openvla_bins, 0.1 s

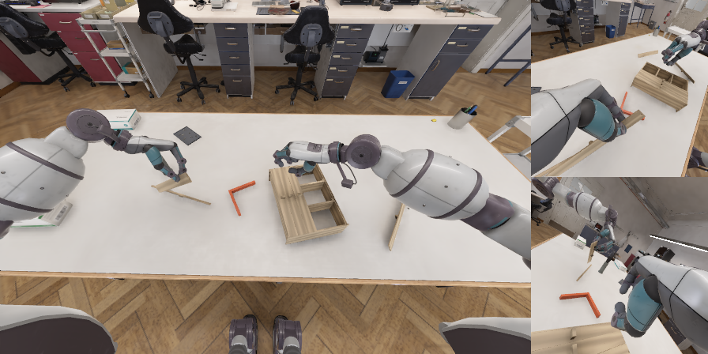R 70 -32 634, -42 38 83, -83 -53 -18, 10, tips 24 37 133, 26 80 135, 9 54 93. L -299 -6 607, 40 85 34, -54 52 -66, 0, tips 22 -48 153, 29 -67 155, 6 -67 155. Base. Camera 713, 0 -59 -81

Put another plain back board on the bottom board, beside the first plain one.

124 124 126 131 118 118 22 128 128 128 128 128 128 128 128 128 136 123 125 134 142 127 0 128 128 128 128 128 128 128 128 128 128 128 128
